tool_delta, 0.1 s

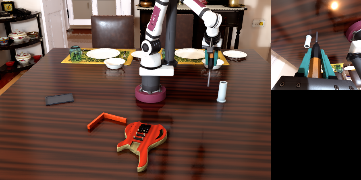R 355 453 1270, 16 90 41, -92 -1 39, 27. Camera 1467, 0 42 91, 100 1 0

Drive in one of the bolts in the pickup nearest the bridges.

R546521479505501515490
